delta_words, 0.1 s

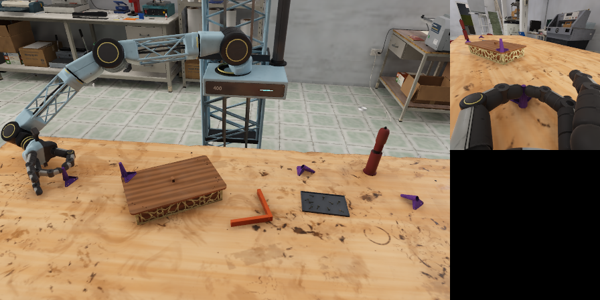R -557 651 830, 81 17 -56, -57 0 -82, 3, tips 0 -16 158, 30 95 176, 0 9 161, -30 95 176. Camera 702, 1 56 83, 100 -2 0

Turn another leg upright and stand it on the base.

R left 3 down 6 away 1 tipaway 0 close 3t500502499i500510495m500494497r500510495
